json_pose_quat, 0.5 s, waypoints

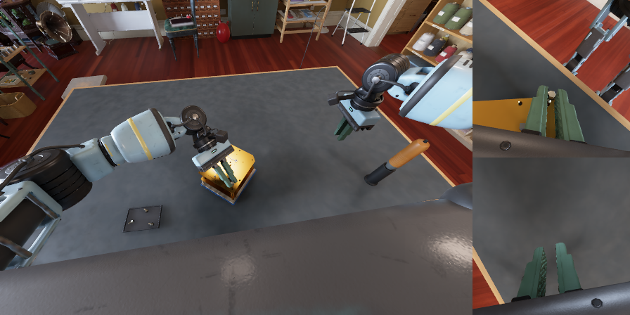R 491 -415 173, 0 0 -100, 100 -3 0, 14. L 396 -31 131, -63 -43 -64, -56 83 0, 11. Camera 160 -11 592, 57 -9 -82, -15 -99 0
{"right": {"position": [0.491, -0.415, 0.173], "rotation": [0.000, -0.719, -0.695, 0.001], "gripper": 0.014}, "left": {"position": [0.396, -0.031, 0.131], "rotation": [0.403, 0.262, -0.868, 0.124], "gripper": 0.011}}

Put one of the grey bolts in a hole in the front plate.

{"left": {"position": [0.395, -0.031, 0.113], "rotation": [0.404, 0.262, -0.867, 0.128], "gripper": 0.000}}
